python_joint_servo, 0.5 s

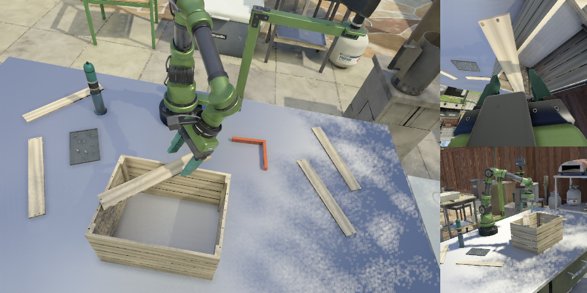R joints -8 11 20 101 -57 86 -118, 386 80 229, 19 -40 -90, 76 64 -13, 64. Camera 820 168 840, -64 1 -77, -13 98 12
arm.servo_j([-0.143, 0.200, 0.352, 1.768, -0.988, 1.500, -2.058])
arm.gripper.move(0.064)

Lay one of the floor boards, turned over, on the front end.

arm.servo_j([-0.604, 0.317, 0.385, 1.978, -1.712, 1.938, -1.510])
